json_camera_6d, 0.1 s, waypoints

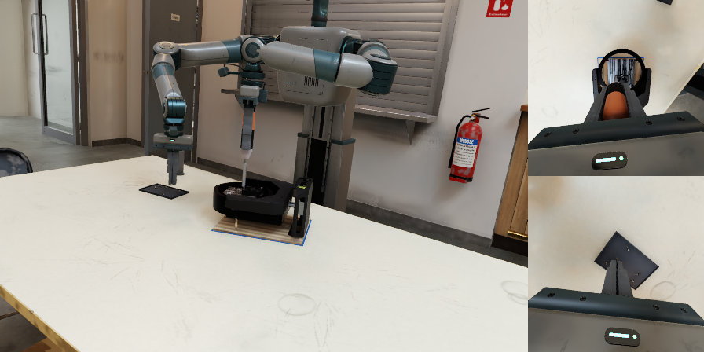R -324 18 1504, -8 96 26, -100 -7 -5, 2. L -48 -91 1216, -9 96 26, 8 -25 96, 35. Base. Camera 475, 8 -96 -26
{"right": {"position": [-0.324, 0.018, 1.504], "rotation": [0.029, 0.259, -0.966, -0.996, -0.069, -0.048], "gripper": 0.002}, "left": {"position": [-0.048, -0.091, 1.216], "rotation": [-0.993, -0.105, 0.052, 0.077, -0.253, 0.964], "gripper": 0.035}, "base": [0.000, 0.000, 0.000]}

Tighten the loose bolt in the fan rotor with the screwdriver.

{"right": {"position": [-0.323, 0.019, 1.504], "rotation": [0.030, 0.259, -0.966, -0.996, -0.069, -0.049], "gripper": 0.000}, "left": {"position": [-0.048, -0.090, 1.216], "rotation": [-0.992, -0.110, 0.056, 0.082, -0.257, 0.963], "gripper": 0.024}, "base": [0.000, 0.000, 0.000]}
